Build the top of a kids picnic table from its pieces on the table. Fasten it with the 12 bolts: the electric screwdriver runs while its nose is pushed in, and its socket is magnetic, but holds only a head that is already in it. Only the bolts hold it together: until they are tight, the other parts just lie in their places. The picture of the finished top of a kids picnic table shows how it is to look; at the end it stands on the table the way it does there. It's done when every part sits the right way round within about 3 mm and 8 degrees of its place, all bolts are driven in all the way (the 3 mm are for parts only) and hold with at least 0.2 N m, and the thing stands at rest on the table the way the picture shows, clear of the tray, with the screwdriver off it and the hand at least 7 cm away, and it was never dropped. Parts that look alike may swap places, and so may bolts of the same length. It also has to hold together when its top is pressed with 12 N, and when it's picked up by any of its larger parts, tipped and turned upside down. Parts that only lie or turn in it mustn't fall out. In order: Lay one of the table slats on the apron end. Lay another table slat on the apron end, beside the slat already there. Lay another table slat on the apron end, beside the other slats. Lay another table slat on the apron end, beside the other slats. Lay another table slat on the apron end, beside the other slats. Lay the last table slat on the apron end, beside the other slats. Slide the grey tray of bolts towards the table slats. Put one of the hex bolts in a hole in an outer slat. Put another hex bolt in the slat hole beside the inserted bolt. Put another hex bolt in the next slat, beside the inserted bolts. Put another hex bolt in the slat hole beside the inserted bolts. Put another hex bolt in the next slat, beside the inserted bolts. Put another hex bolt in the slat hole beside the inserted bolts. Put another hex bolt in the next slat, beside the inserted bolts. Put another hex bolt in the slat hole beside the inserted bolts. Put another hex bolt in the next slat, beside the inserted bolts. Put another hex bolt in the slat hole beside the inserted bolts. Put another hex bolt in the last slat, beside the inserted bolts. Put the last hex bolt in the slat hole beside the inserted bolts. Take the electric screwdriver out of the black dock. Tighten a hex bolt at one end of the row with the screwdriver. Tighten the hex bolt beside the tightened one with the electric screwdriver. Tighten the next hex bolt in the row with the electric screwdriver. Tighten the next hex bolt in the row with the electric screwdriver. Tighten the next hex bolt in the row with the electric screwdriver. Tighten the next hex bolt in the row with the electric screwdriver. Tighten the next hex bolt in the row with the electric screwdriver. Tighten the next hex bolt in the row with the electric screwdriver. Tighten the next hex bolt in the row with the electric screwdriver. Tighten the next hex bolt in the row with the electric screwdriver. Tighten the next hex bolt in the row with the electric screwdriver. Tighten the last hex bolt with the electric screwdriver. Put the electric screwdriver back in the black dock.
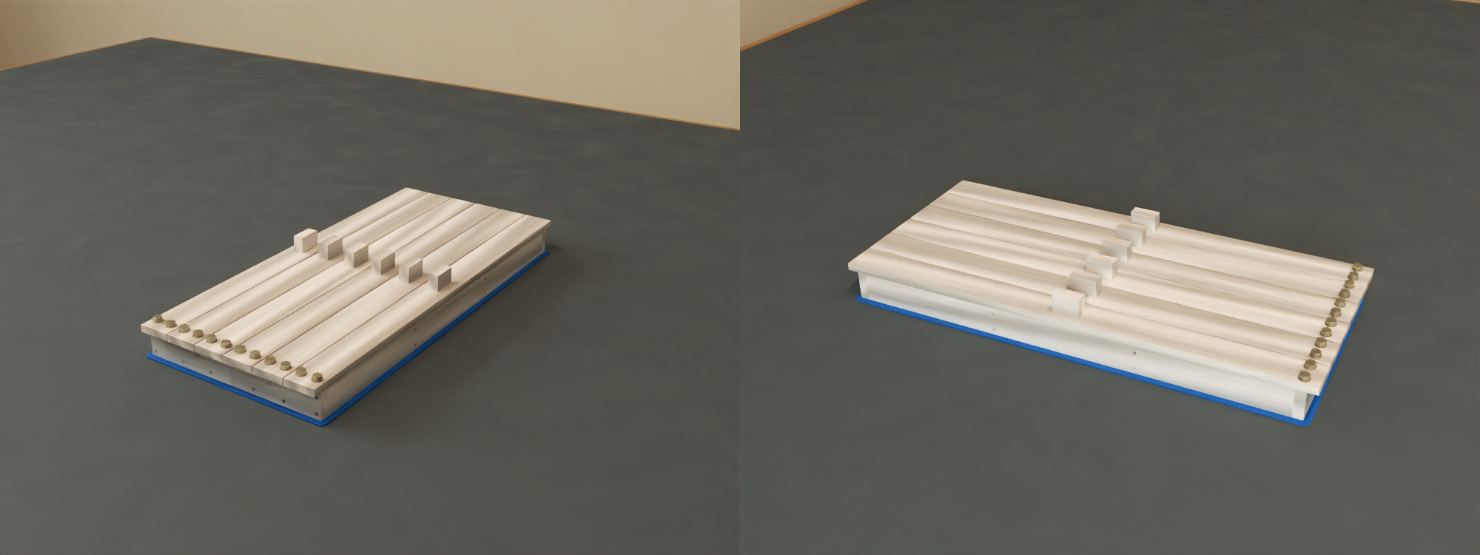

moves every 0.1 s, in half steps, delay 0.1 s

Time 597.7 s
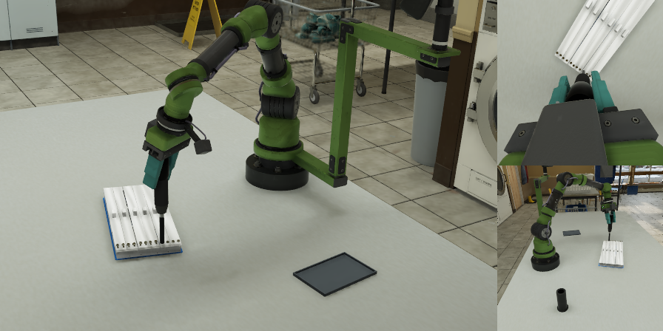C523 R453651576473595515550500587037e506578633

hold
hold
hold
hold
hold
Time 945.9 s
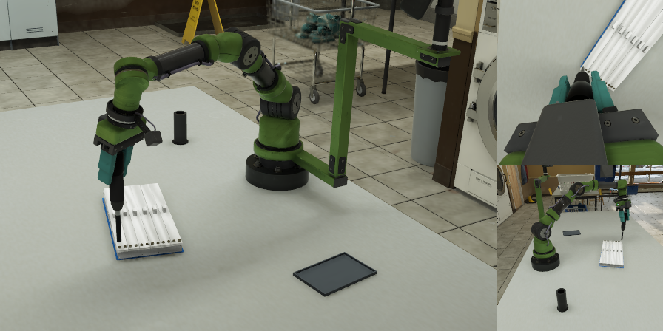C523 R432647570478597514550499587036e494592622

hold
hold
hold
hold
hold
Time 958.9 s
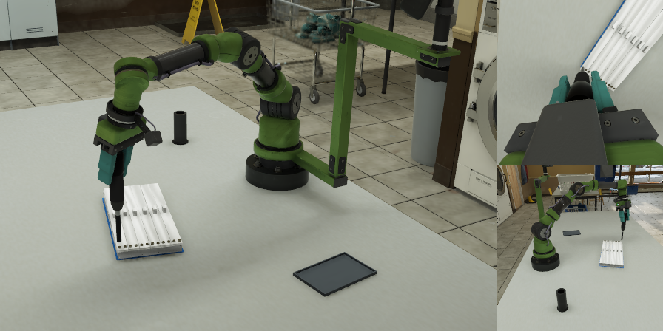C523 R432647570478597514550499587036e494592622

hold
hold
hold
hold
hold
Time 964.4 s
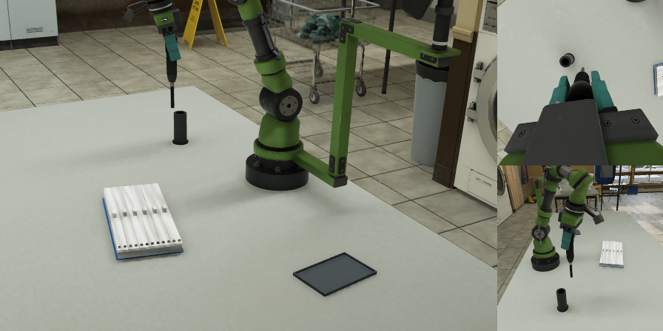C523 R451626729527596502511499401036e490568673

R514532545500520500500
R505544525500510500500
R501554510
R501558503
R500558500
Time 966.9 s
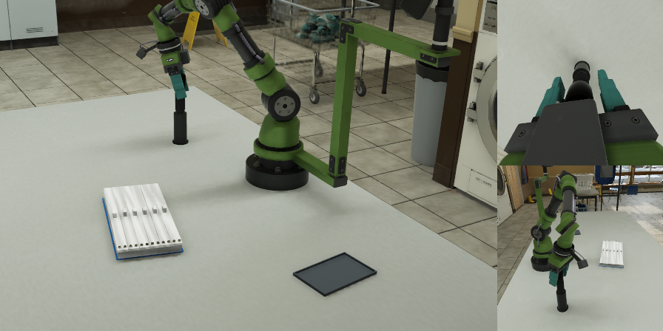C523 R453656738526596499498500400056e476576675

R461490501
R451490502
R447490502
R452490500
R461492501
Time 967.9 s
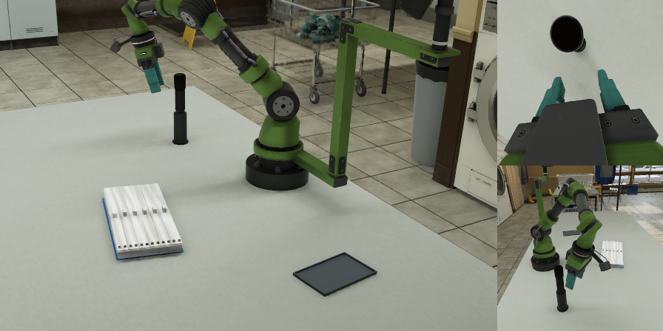C523 R435652738526596499498500400056e468583678

hold
hold
hold
hold
hold
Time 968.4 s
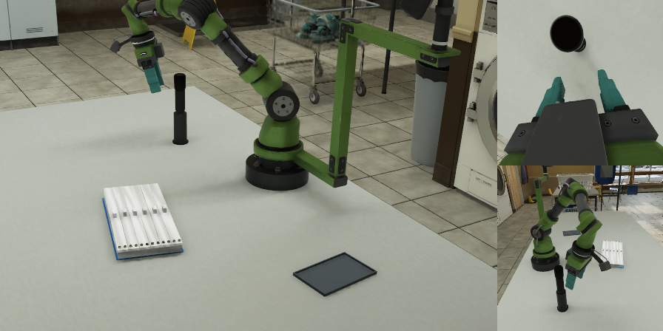C523 R435652738526596499498500400056e468583678

hold
hold
hold
hold
hold
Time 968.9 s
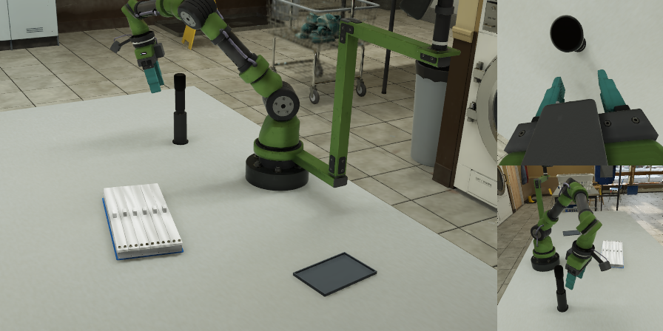C523 R435652738526596499498500400056e468583678

hold
hold
hold
hold
hold
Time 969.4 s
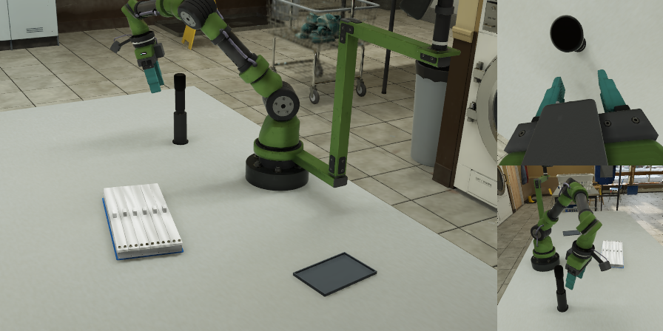C523 R435652738526596499498500400056e468583678

hold
hold
hold
hold
hold
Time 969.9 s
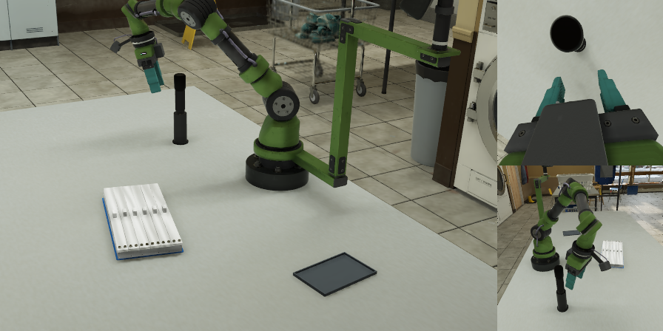C523 R435652738526596499498500400056e468583678

hold
hold
hold
hold
hold
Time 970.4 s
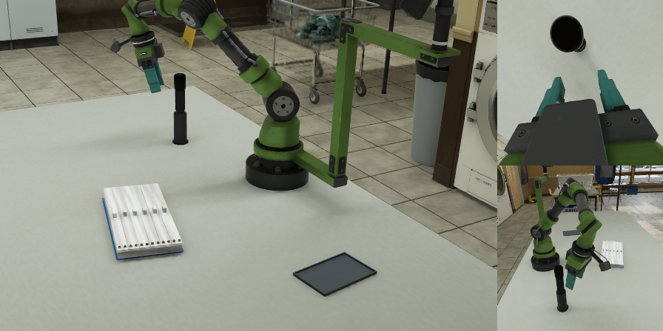C523 R435652738526596499498500400056e468583678

hold
hold
hold
hold
hold
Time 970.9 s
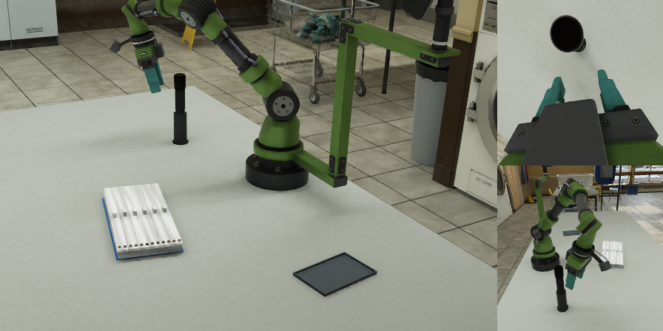C523 R435652738526596499498500400056e468583678

hold
hold
hold
hold
hold
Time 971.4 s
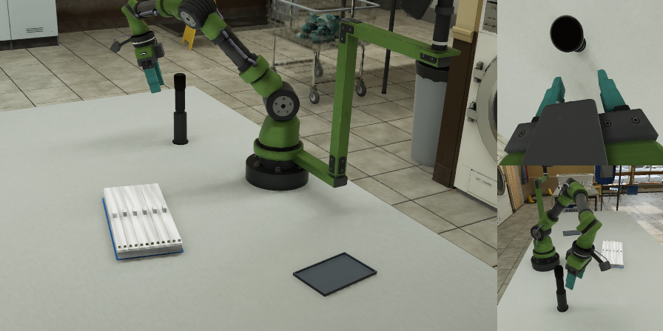C523 R435652738526596499498500400056e468583678

hold
hold
hold
hold
hold
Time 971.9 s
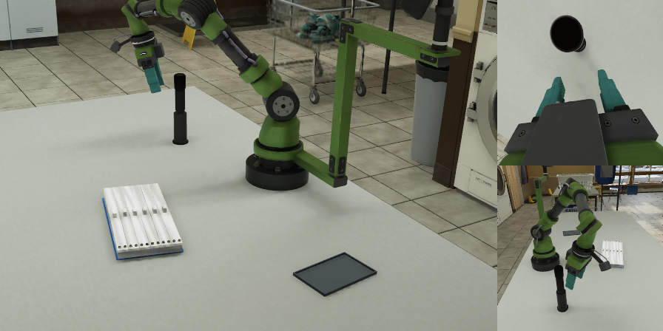C523 R435652738526596499498500400056e468583678

hold
hold
hold
hold
hold
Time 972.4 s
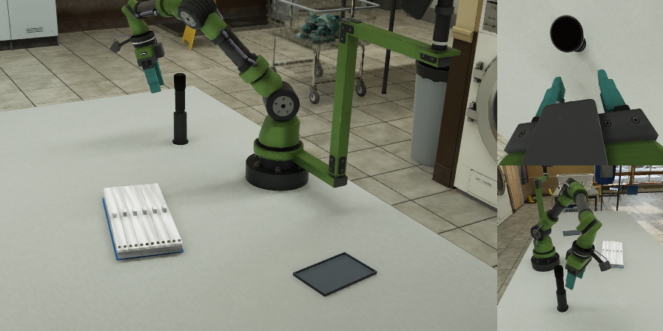C523 R435652738526596499498500400056e468583678

hold
hold
hold
hold
hold
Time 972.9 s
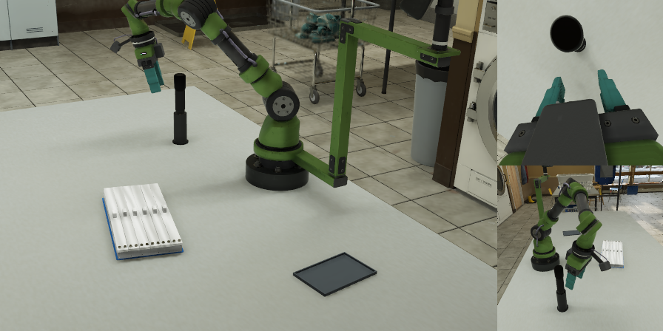C523 R435652738526596499498500400056e468583678

hold
hold
hold
hold
hold
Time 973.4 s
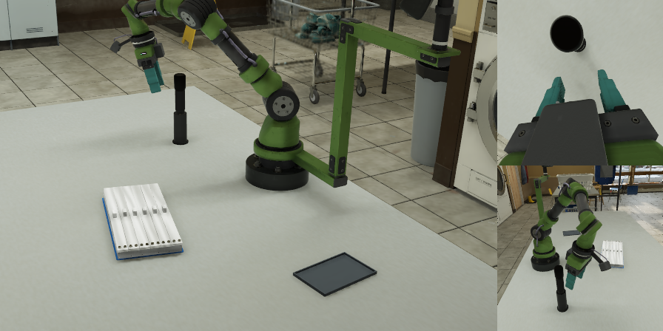C523 R435652738526596499498500400056e468583678

hold
hold
hold
hold
hold
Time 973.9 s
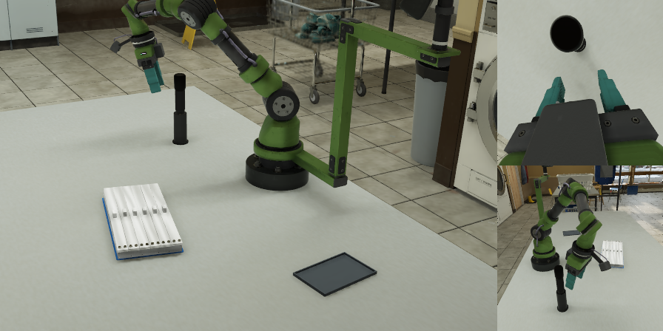C523 R435652738526596499498500400056e468583678

hold
hold
hold
hold
hold
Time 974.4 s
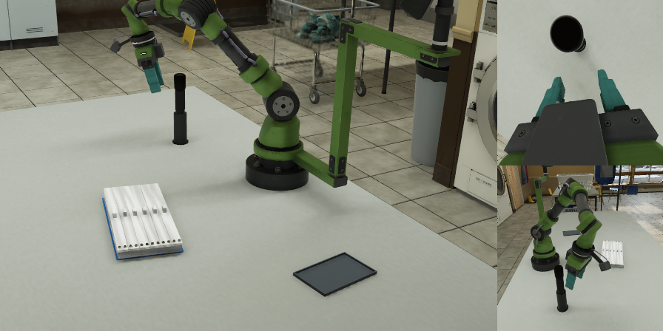C523 R435652738526596499498500400056e468583678

hold
hold
hold
hold
hold
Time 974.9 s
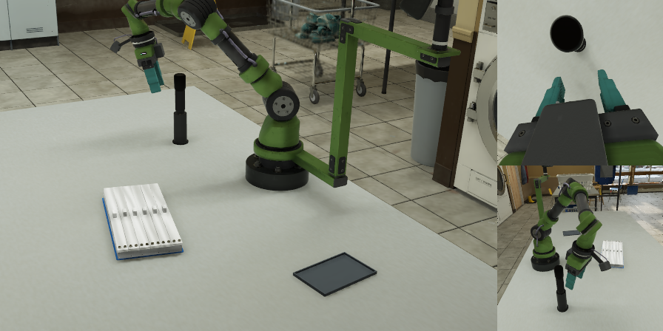C523 R435652738526596499498500400056e468583678

hold
hold
hold
hold
hold
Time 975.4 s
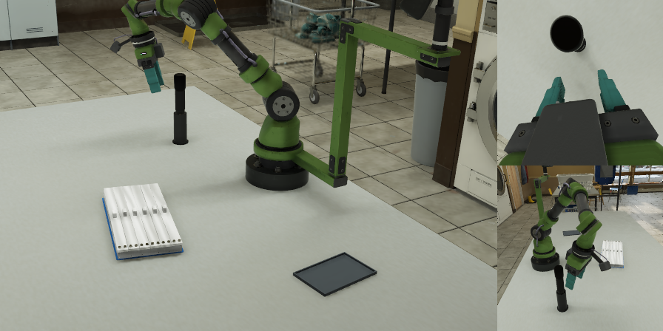C523 R435652738526596499498500400056e468583678

hold
hold
hold
hold
hold
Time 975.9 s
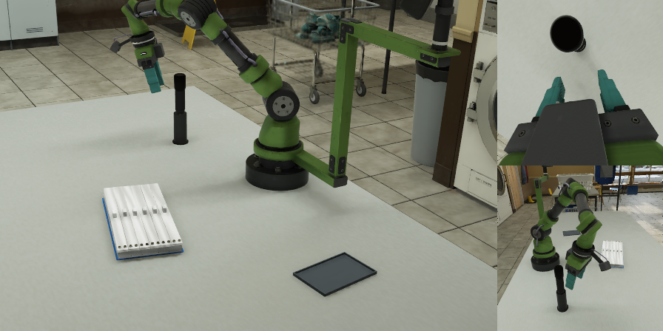C523 R435652738526596499498500400056e468583678

hold
hold
hold
hold
hold
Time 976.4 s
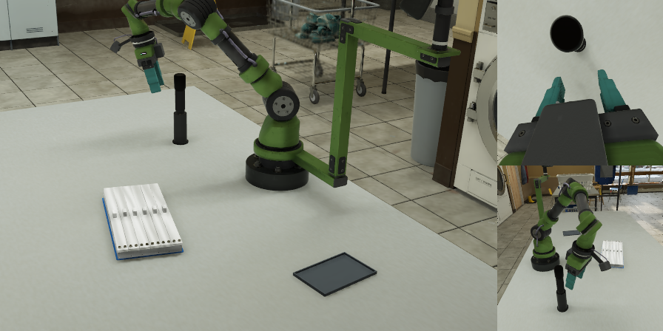C523 R435652738526596499498500400056e468583678

hold
hold
hold
hold
hold
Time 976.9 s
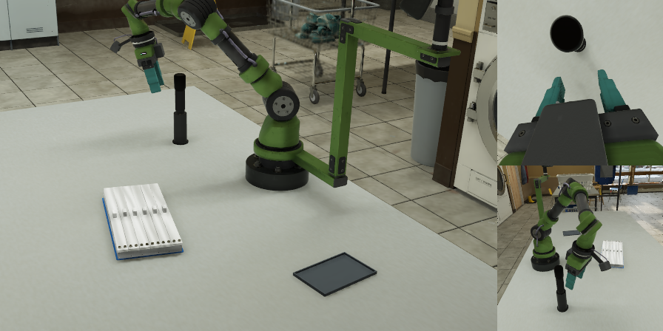C523 R435652738526596499498500400056e468583678

hold
hold
hold
hold
hold
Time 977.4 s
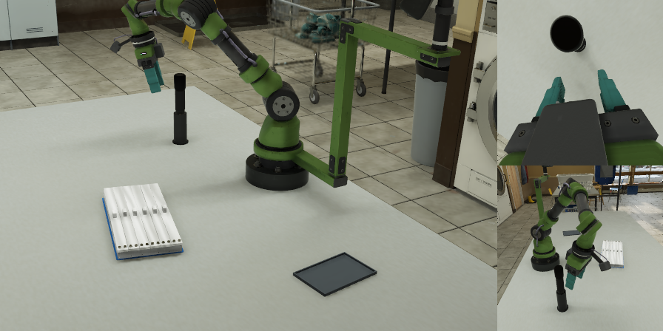C523 R435652738526596499498500400056e468583678

hold
hold
hold
hold
hold
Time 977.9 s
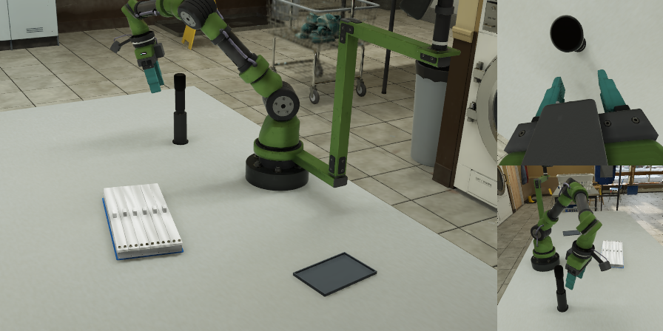C523 R435652738526596499498500400056e468583678

hold
hold
hold
hold
hold
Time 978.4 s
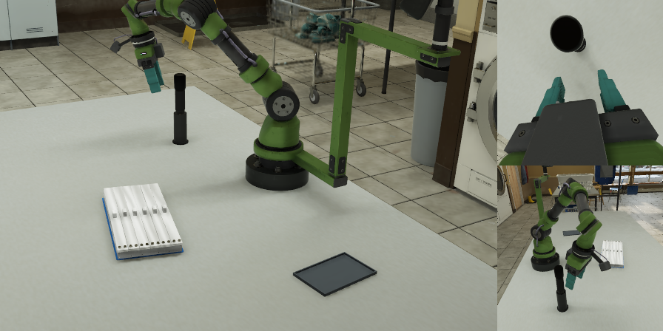C523 R435652738526596499498500400056e468583678

hold
hold
hold
hold
hold
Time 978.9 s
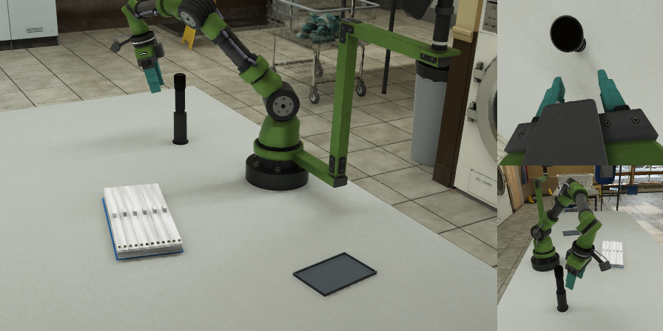C523 R435652738526596499498500400056e468583678

hold
hold
hold
hold
hold
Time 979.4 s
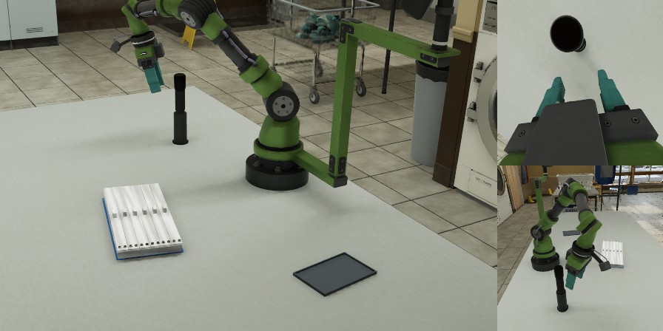C523 R435652738526596499498500400056e468583678

hold
hold
hold
hold
hold
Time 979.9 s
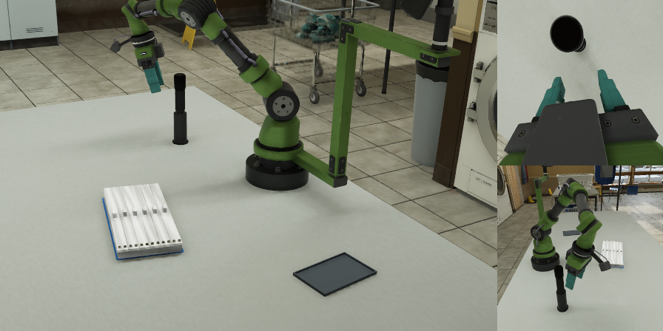C523 R435652738526596499498500400056e468583678

done
